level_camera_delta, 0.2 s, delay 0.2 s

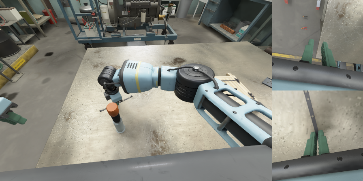R -115 494 296, 0 100 0, 50 0 -87, 6. L -441 354 134, 0 100 -1, 100 0 3, 20. Base. Head -5 52. Camera 1266, 0 79 62, 100 0 0

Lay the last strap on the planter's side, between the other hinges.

R501480500500500500498 L522484502500504500515 B500500500
